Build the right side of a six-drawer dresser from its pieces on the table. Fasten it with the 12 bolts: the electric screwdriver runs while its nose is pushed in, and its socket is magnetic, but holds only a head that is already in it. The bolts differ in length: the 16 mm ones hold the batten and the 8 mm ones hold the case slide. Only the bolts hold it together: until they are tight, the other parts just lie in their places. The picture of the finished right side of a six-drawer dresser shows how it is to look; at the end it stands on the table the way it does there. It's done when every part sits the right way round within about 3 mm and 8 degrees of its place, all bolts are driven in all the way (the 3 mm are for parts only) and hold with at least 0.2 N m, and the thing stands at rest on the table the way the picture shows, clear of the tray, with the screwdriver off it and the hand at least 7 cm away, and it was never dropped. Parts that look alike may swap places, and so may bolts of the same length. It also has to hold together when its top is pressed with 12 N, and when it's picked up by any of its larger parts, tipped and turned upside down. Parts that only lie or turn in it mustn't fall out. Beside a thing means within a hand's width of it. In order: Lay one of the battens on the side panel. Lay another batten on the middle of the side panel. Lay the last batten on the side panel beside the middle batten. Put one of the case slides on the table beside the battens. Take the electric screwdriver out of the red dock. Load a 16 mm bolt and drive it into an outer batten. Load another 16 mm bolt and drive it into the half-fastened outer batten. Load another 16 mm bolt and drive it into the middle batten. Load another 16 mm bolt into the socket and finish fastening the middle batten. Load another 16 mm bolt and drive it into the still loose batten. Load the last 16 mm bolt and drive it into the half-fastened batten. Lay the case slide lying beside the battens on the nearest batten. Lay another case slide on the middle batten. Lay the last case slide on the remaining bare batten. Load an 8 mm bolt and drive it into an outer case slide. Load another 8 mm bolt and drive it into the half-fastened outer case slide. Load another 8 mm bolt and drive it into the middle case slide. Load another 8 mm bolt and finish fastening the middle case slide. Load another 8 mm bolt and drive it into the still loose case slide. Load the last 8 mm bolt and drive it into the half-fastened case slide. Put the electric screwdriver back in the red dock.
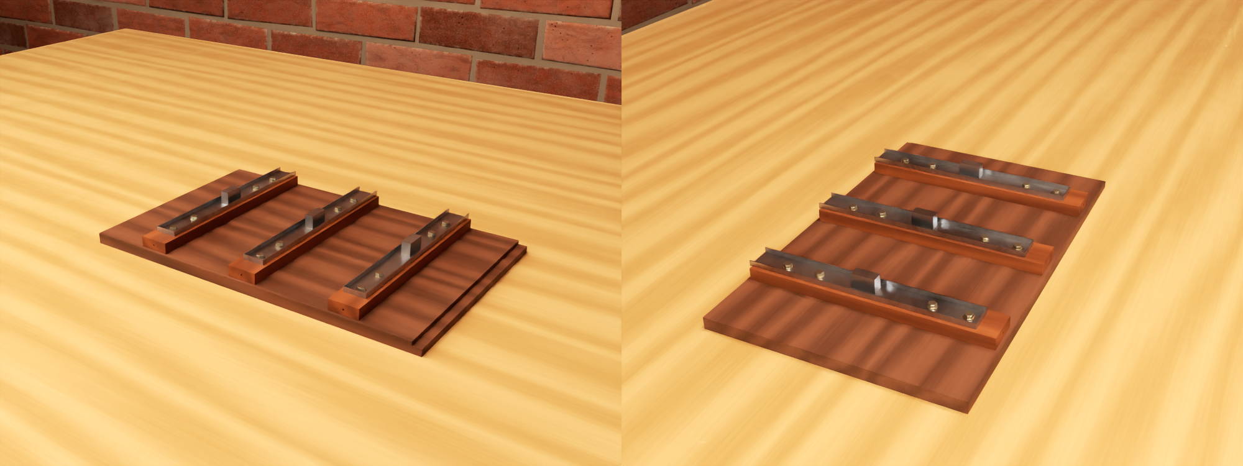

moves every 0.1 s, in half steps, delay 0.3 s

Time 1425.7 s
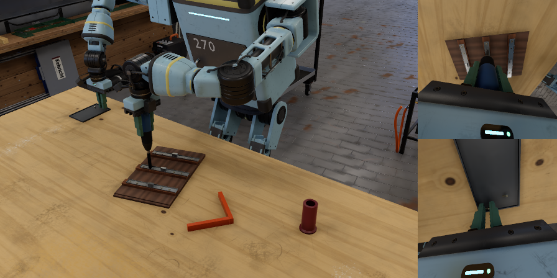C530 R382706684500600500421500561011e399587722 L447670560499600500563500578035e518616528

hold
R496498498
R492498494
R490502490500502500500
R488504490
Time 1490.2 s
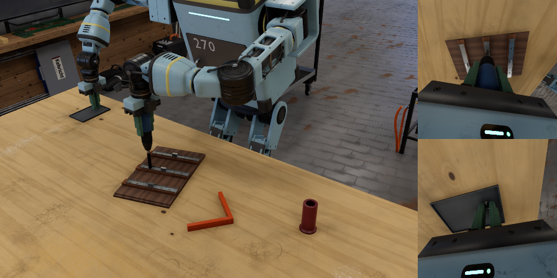C530 R373708686500600500565500576010e399590723 L447670560499600500563500578035e518616528

hold
hold
hold
hold
R500498500
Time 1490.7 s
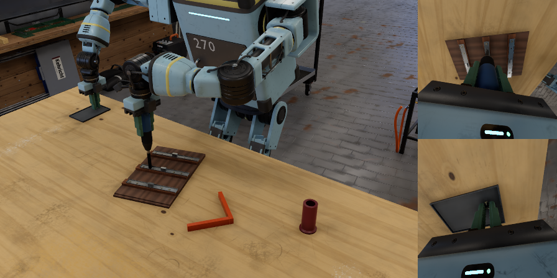C530 R373708686500600500565500576010e399590723 L447670560499600500563500578035e518616528

R500494500
R500490500500494500500
R500488498500484500500
R500490494500470500500
R500492490500454500500
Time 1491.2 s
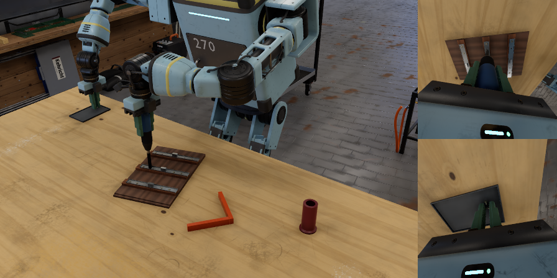C530 R373707686500600500564500577010e399589723 L447670560499600500563500578035e518616528

R500496488500440500500
R502498488500430500500
R502500488500428500500
R502500486500426500500
R502500486500426500500
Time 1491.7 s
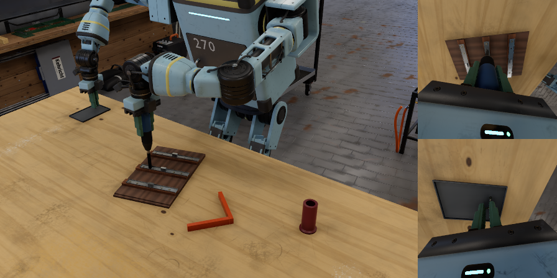C530 R373705684500600501522499598010e399589723 L447670560499600501563500578035e518616528

R502500488500426500500
R500500488500426500500
R500502486500428500500
R500504488500438500500
R500506492500450500500
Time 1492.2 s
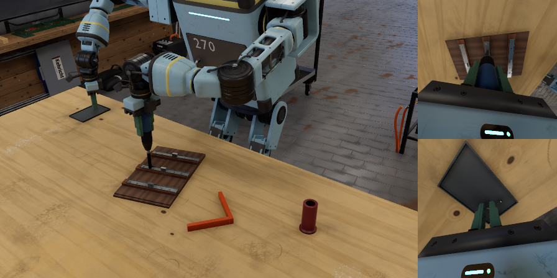C530 R374705680499600501460499591010e399590723 L447670560499600500563500578035e518616528

R500508496500468500500
R502512498500484500500
R502512498498492500500
R500508500500498500514
R500502500500500500508
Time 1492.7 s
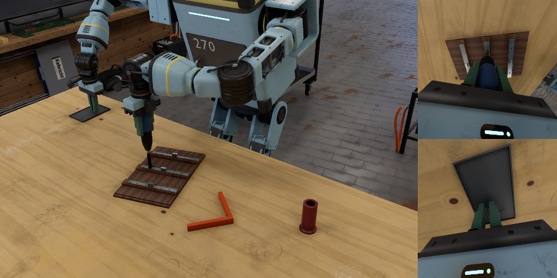C530 R374706678499600500423499564010e398593723 L447670560499600501563500578035e518616528

R500500500
hold
hold
R498498500
R498492500
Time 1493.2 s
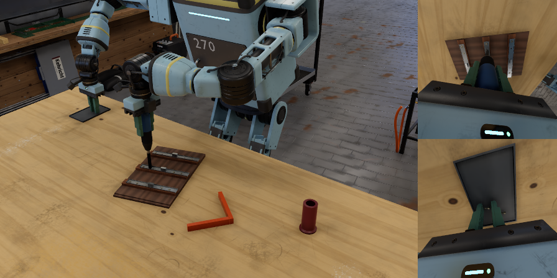C530 R374708678499600500422500562018e398595723 L447670560499600501563500578035e518616528

R500486500
R502482500
R502484500
R500486500
R500492500
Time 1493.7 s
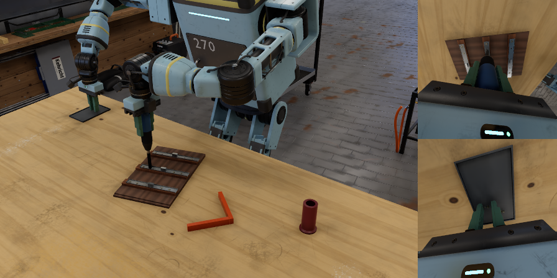C530 R374705678499600500422500562018e398592723 L447670560499600500563500578035e518616528

hold
hold
hold
hold
hold
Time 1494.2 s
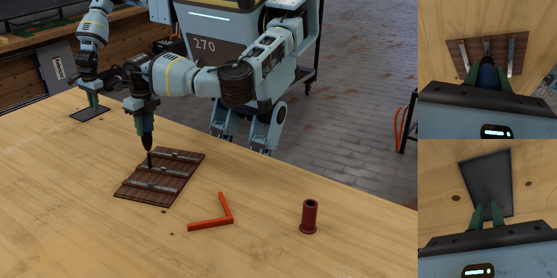C530 R374703678499600500422500562018e398590722 L447670560499600500563500578035e518616528

hold
hold
hold
hold
hold
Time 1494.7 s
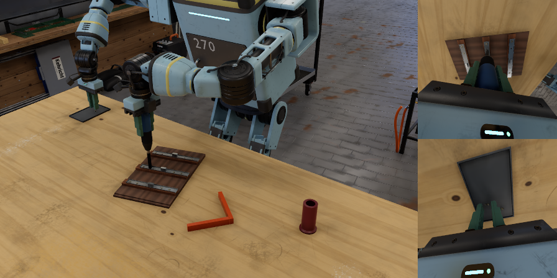C530 R374703678499600500422500562018e398590722 L447670560499600500563500578035e518616528

hold
hold
hold
hold
hold
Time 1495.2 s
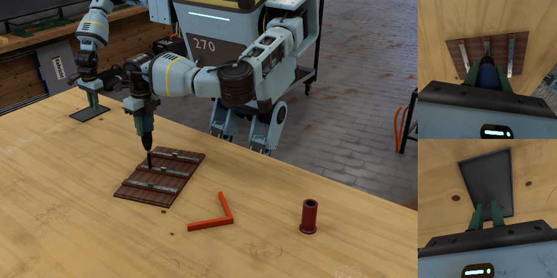C530 R374703678499600500422500562018e398590722 L447670560499600500563500578035e518616528

hold
hold
hold
hold
hold
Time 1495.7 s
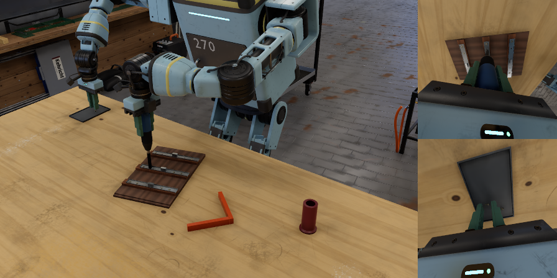C530 R374703678499600500422500562018e398590722 L447670560499600500563500578035e518616528

hold
hold
hold
hold
hold
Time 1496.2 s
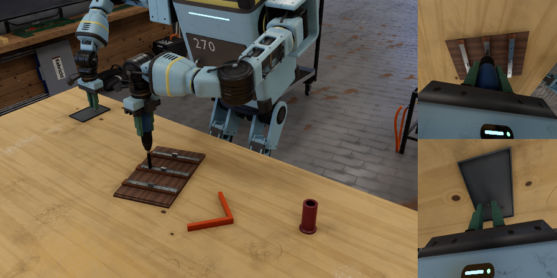C530 R374703678499600500422500562018e398590722 L447670560499600500563500578035e518616528

hold
hold
hold
hold
hold
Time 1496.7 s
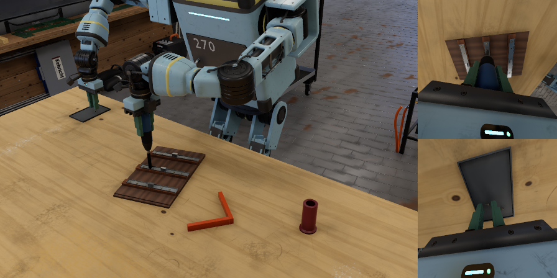C530 R374703678499600500422500562018e398590722 L447670560499600500563500578035e518616528

hold
hold
hold
hold
hold
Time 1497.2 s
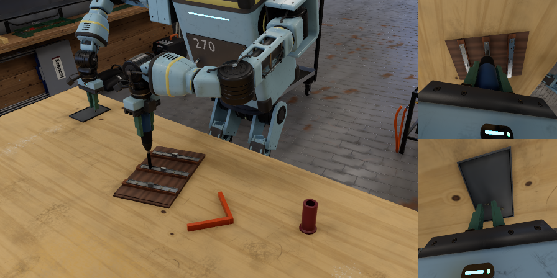C530 R374703678499600500422500562018e398590722 L447670560499600500563500578035e518616528

hold
hold
hold
hold
hold
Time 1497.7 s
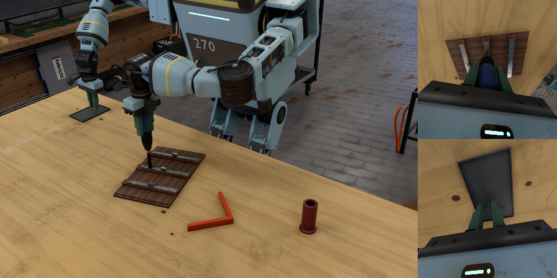C530 R374703678499600500422500562018e398590722 L447670560499600500563500578035e518616528

hold
hold
hold
hold
hold
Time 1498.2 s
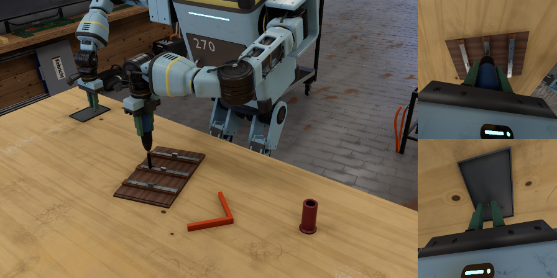C530 R374703678499600500422500562018e398590722 L447670560499600500563500578035e518616528

hold
hold
hold
hold
hold
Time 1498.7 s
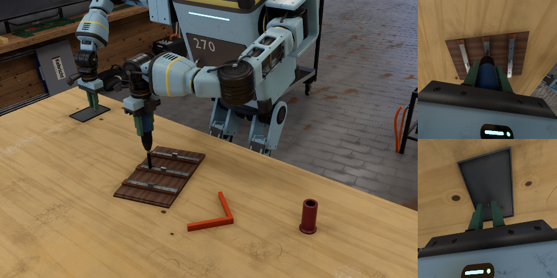C530 R374703678499600500422500562018e398590722 L447670560499600500563500578035e518616528

hold
hold
hold
hold
hold
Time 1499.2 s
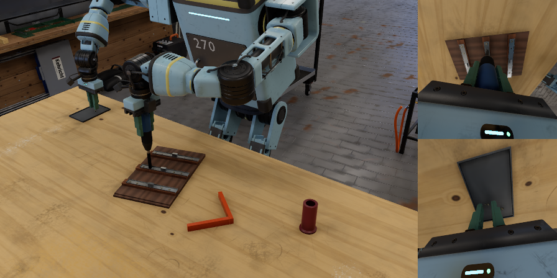C530 R374703678499600500422500562018e398590722 L447670560499600500563500578035e518616528

hold
hold
hold
hold
hold
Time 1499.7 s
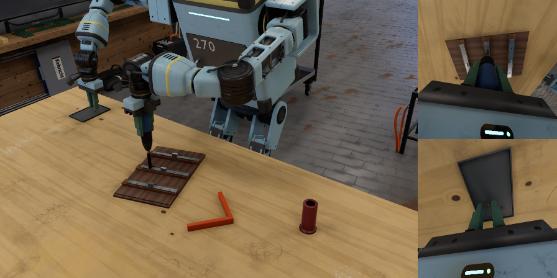C530 R374703678499600500422500562018e398590722 L447670560499600500563500578035e518616528

hold
hold
hold
hold
hold
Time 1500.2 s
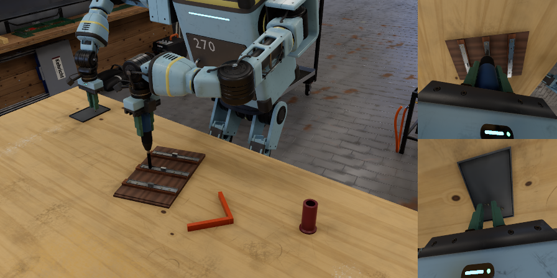C530 R374703678499600500422500562018e398590722 L447670560499600500563500578035e518616528

hold
hold
hold
hold
hold
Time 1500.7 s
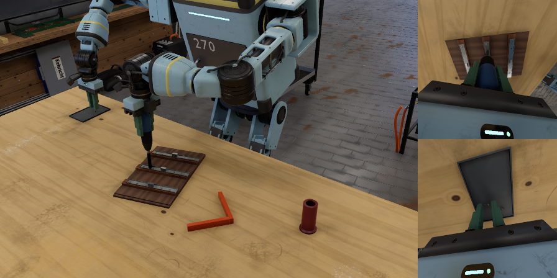C530 R374703678499600500422500562018e398590722 L447670560499600500563500578035e518616528

hold
hold
hold
hold
hold
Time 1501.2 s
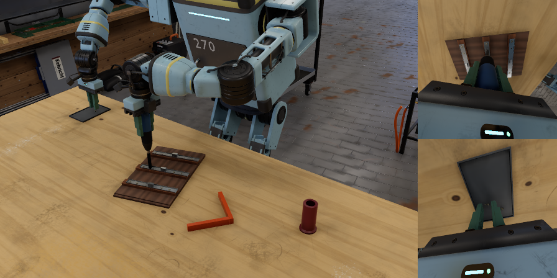C530 R374703678499600500422500562018e398590722 L447670560499600500563500578035e518616528

hold
hold
hold
hold
hold
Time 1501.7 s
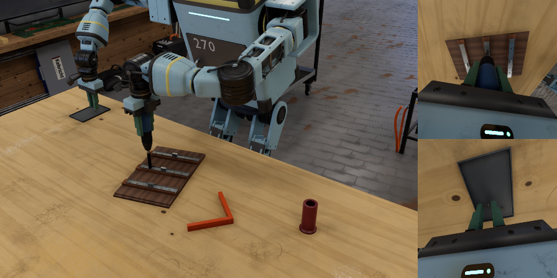C530 R374703678499600500422500562018e398590722 L447670560499600500563500578035e518616528

hold
hold
hold
R500498500500502500490
R500498502500508500500
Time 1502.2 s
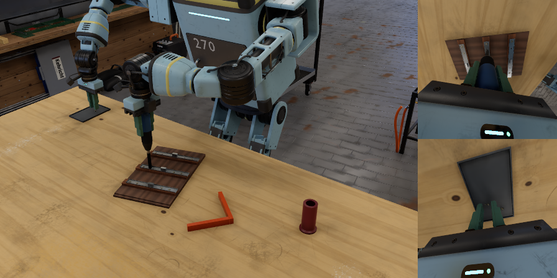C530 R374703678499600500422500562018e398590722 L447670560499600500563500578035e518616528

R500500504500516500500
R500500506500532500500
R500500508500546500500
R498500510500558500500
R498500510500566500500
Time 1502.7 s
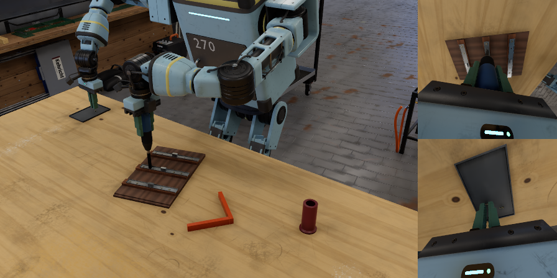C530 R374703678499600500428500569006e398590722 L447670560499600501563500578035e518616528

R498500512500570500500
R498500512500572500500
R500500512500570500500
R500500512500570500500
R500500512500572500500
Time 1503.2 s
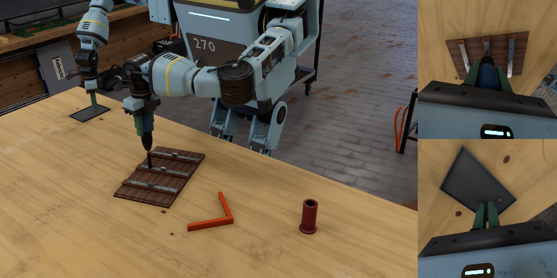C530 R373703682500600500486500599006e399588723 L447670560499600500563500578035e518616528

R500500512500570500500
R500502510500562500500
R498502508500552500500
R498500506500538500500
R500500504500524500500
